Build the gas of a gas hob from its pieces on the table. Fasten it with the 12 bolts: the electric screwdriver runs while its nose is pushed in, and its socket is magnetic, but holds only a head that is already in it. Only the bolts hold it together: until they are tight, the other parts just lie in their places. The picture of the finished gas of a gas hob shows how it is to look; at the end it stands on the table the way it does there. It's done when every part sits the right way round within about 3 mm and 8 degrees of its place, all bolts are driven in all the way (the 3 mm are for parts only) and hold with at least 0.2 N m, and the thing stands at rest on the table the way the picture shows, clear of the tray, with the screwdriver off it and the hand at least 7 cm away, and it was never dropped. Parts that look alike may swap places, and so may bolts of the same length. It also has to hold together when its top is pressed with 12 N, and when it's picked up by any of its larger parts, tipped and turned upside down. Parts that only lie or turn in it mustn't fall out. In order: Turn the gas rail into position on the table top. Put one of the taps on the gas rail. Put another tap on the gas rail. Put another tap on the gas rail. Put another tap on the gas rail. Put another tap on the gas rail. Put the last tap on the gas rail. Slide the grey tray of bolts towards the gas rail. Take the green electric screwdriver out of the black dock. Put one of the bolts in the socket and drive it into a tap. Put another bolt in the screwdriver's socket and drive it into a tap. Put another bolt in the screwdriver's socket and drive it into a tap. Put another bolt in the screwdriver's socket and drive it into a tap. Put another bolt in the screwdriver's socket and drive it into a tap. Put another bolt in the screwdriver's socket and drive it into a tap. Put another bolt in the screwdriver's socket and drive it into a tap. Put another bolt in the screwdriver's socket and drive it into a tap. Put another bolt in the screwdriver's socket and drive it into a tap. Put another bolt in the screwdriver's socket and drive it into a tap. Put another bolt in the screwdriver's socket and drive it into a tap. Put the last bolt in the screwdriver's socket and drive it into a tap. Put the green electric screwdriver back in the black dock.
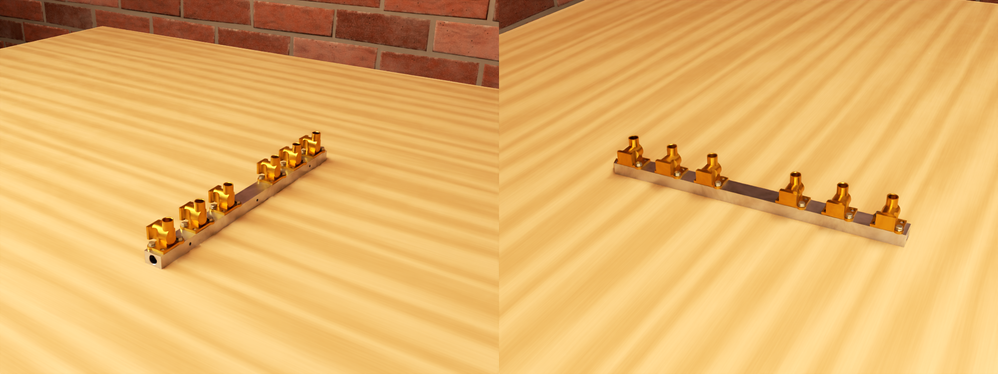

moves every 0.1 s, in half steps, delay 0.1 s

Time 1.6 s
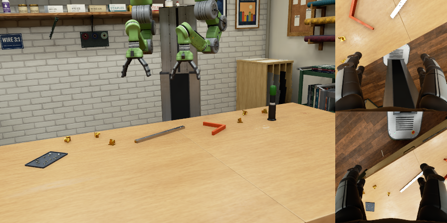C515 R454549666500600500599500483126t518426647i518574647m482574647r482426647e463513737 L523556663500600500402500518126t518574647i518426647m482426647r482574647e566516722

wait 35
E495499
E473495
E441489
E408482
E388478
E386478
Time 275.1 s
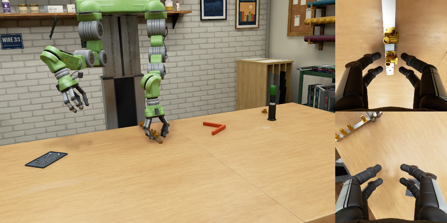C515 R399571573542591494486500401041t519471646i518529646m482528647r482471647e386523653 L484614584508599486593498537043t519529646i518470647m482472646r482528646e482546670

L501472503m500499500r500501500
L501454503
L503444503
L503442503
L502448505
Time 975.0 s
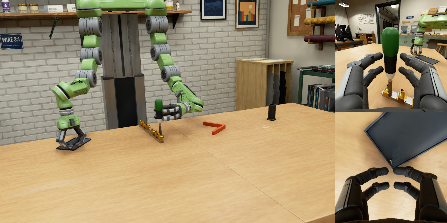C515 R390615558507599491575500566008t518488631i518512631m482512630r482488631e390548641 L488588582428498430430501572037t519526646i518473646m482474647r482526647e502552687

hold
hold
hold
hold
hold
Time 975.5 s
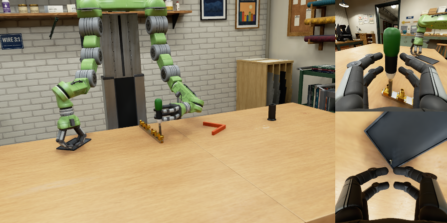C515 R390615558507599491575500566008t518488631i518512631m482512630r482488631e390548641 L488588582428498430430501572037t519526646i518473646m482474647r482526647e502552687

hold
hold
hold
hold
hold
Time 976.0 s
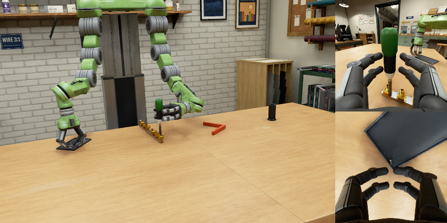C515 R390615558507599491575500566008t518488631i518512631m482512630r482488631e390548641 L488588582428498430430501572037t519526646i518473646m482474647r482526647e502552687

hold
hold
hold
hold
hold
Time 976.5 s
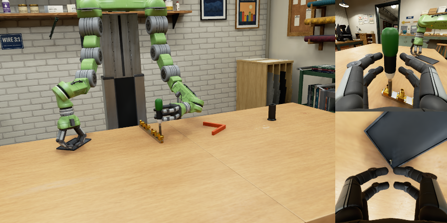C515 R390615558507599491575500566008t518488631i518512631m482512630r482488631e390548641 L488588582428498430430501572037t519526646i518473646m482474647r482526647e502552687

hold
hold
hold
hold
hold
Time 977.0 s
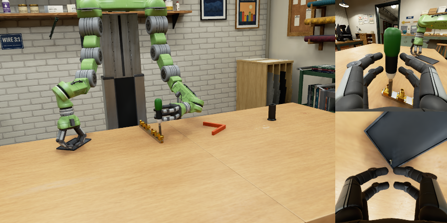C515 R390615558507599491575500566008t518488631i518512631m482512630r482488631e390548641 L488588582428498430430501572037t519526646i518473646m482474647r482526647e502552687

hold
hold
hold
hold
hold
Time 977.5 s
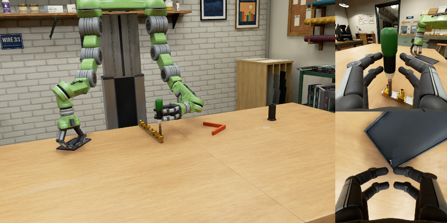C515 R390615558507599491575500566008t518488631i518512631m482512630r482488631e390548641 L488588582428498430430501572037t519526646i518473646m482474647r482526647e502552687

hold
hold
hold
hold
L499498502500496500500
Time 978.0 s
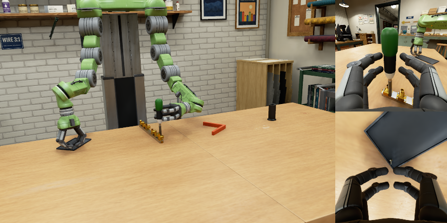C515 R390615558507599491575500566008t518488631i518512631m482512630r482488631e390548641 L488588582428498430430501572037t519526646i518473646m482474647r482526647e502552687

L499498502502490501500
L499498502503482503500
L500496500503478503500
L500498500501480503500
L500498500502484501500
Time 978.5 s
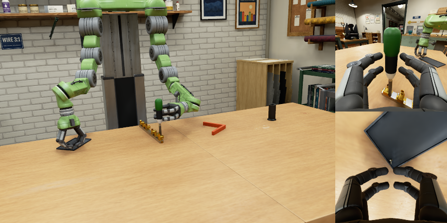C515 R390615558507599491575500566008t518488631i518512631m482512630r482488631e390548641 L488587582438499422422499562037t519526646i518473646m482474647r482526647e497555695

L499500502502488501500
hold
hold
hold
hold
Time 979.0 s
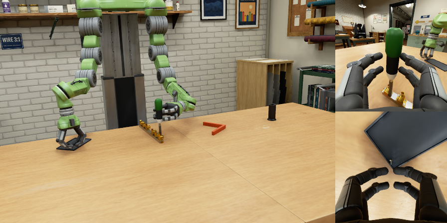C515 R390615558507599491575500566008t518488631i518512631m482512630r482488631e390548641 L488588581443499418418498557037t519526646i518473646m482474647r482526647e495556698

hold
hold
hold
hold
hold
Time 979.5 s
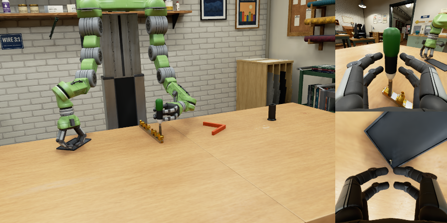C515 R390615558507599491575500566008t518488631i518512631m482512630r482488631e390548641 L488588581443499418418498557037t519526646i518473646m482474647r482526647e495556698

hold
hold
hold
hold
hold
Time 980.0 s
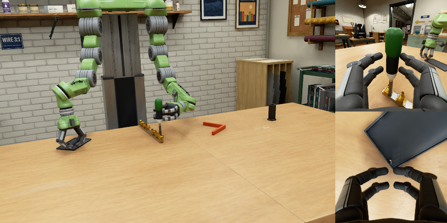C515 R390615558507599491575500566008t518488631i518512631m482512630r482488631e390548641 L488588581443499418418498557037t519526646i518473646m482474647r482526647e495556698

hold
hold
hold
hold
hold
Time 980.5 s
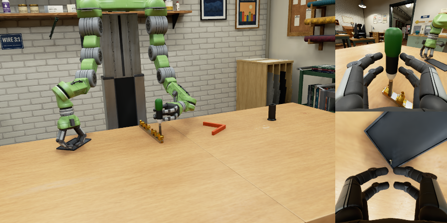C515 R390615558507599491575500566008t518488631i518512631m482512630r482488631e390548641 L488588581443499418418498557037t519526646i518473646m482474647r482526647e495556698

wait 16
L499498504
L496498505498500499500
L496498505496500499500
hold
hold
L501498503
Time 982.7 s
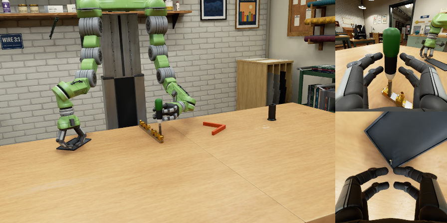C515 R390615558507599491575500566008t518488631i518512631m482512630r482488631e390548641 L488588582443498418418499557037t519526646i518473646m482474647r482526647e495556698

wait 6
L503498503
Lt500495500i500504500m500505500r500495500
hold
Li500504500m500505500r500495500
Lt500496500i500504500m500505500r500495500
Li500504500m500501500
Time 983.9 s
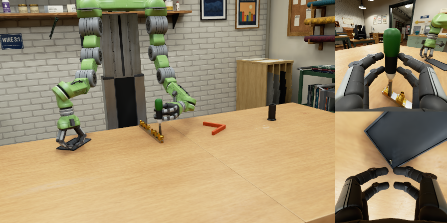C515 R390615558507599491575500566008t518488631i518512631m482512630r482488631e390548641 L488587582443498418418499557029t519522646i518477646m482478647r482522647e495556698

Lt500494498i500508498m500510497r500491497
Lt500482492i500526489m500528487r500473488
Lt500472486i500539478m500542476r500460477
Lt500469483i500544473m500546471r500456472
Lt500468482i500544472m500546470r500456470
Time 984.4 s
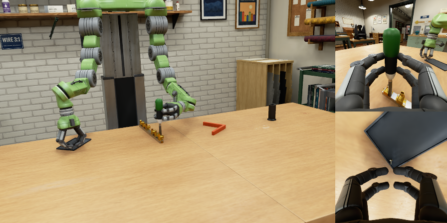C515 R390615558507599491575500566008t518488631i518512631m482512630r482488631e390548641 L488587582443498418418499557023t519519646i518480646m482480646r482519646e495556698

hold
Lr500456471
Lm500546470
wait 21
Lt499469483
hold
hold
hold
hold
hold
hold
hold
hold
hold
L499500502
L498502506496500499500
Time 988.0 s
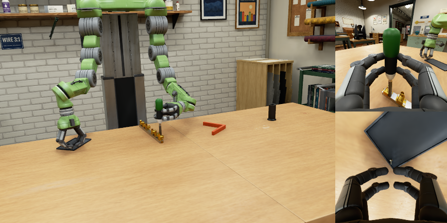C515 R390615558507599491575500566008t518488631i518512631m482512630r482488631e390548641 L488587582443498418418499557022t518518645i518480645m482480646r482518646e495556698

L495502513489500496500
L492504520482500491500
L489504528475500488500
L487506534471500486500
L487508534471500486500
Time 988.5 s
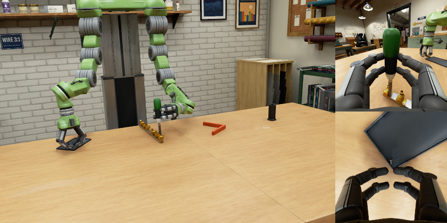C515 R390615558507599491575500566008t518488631i518512631m482512630r482488631e390548641 L486588586443490419418513556022t518518645i518480645m482480646r482518646e494558700

L489508528473500487500
L491508522478500491500
L494500515487500495500
L497484507
L496464500
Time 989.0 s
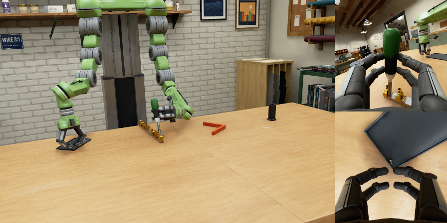C515 R390615558507599491575500566008t518488631i518512631m482512630r482488631e390548641 L484589591442480421419529552022t518518645i518480645m482480646r482518646e494560701

L490444498502502501500
L478436496507504503500
L460438493515506506500
L444444489520506508500
L437448486524506509500
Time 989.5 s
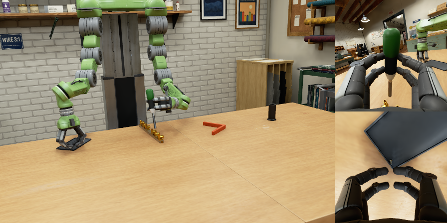C515 R390615558507599491575500566008t518488631i518512631m482512630r482488631e390548641 L476574589440486421421521557022t518518645i518480645m482480646r482518646e489559708

L437450486524508509500
L444454489523508507500
L452458490519506505500t501469483
L462464494515504506500
L471470497511504504500
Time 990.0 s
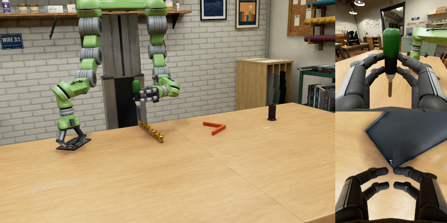C515 R390615558507599491575500566008t518488631i518512631m482512630r482488631e390548641 L462565586436497423423505564022t519518645i518480645m482480646r482518646e487556709

L478480500507504503500
L487488499506502502500
L496494500
hold
L500498504
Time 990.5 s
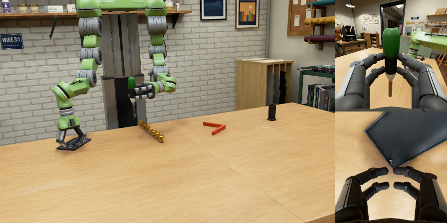C515 R390615558507599491575500566008t518488631i518512631m482512630r482488631e390548641 L458561585435500424424500565022t519518645i518480645m482481646r482518646e486554709

hold
hold
hold
Lt499469483
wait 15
Li499544472m499546470r499456471
Li499544472m499546470r499456471
Li499544472m499546470r499456471
Li499544472m499546470r499456471
Li499544472m499546470r499456471
Li499544472m499546470r499456471
Lt501469483i499544472m499546470r499456471
Li499544472m499546470r499456471
Lt500469483i499544472m499546470r499456471
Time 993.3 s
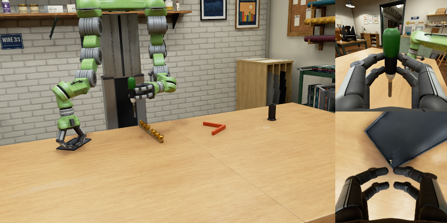C515 R390615558507599491575500566008t518488631i518512631m482512630r482488631e390548641 L458562585435500424424500565022t519518645i518480645m482480646r482518646e486554709

Li499544472m499546470r499456471
Li499544472m499546470r499456471
Li499544472m499546470r499456471
Li499544472m499546470r499456471
Li499544472m499546470r499456471
Li499544472m499546470r499456471
Li499544472m499546470r499456471
Li499544472m499546470r499456471
Li499544472m499546470r499456471
Li499544472m499546470r499456471
Li499544472m499546470r499456471
Li499544472m499546470r499456471
Li499544472m499546470r499456471
Li499544472m499546470r499456471
Li499544472m499546470r499456471
Li499544472m499546470r499456471
Li499544472m499546470r499456471
Li499544472m499546470r499456471
Li499544472m499546470r499456471
Li499544472m499546470r499456471
Li499544472m499546470r499456471
Li499544472m499546470r499456471
Li499544472m499546470r499456471
Li499544472m499546470r499456471
Rt500503500i500498500m500498500r500502500 Li499544472m499546470r499456471
R499506504500506500500t500506500i500495500m500495500r500505500 Li499544472m499546470r499456471
R495514507500512500500 Li499544472m499546470r499456471
R495516507500512500500t500504500i500495500m500495500r500505500 Li499544472m499546470r499456471
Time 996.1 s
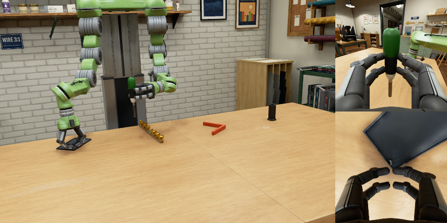C515 R389616558507599491577500564002t518492631i518509631m482510631r482491631e390548641 L458562585435500424424500565022t519518645i518480645m482480646r482518646e486554709

R498514506i500498500m500498500r500502500 Li499544472m499546470r499456471
R501508503t500501499i500496498m500497498r500503498 Li499544472m499546470r499456471
R500502504t500504497i500493496m500493496r500507496 Li499544472m499546470r499456471
R497500507t500505497i500491495m500492495r500509495 Li499544472m499546470r499456471
R491500512m500492496 Li499544472m499546470r499456471
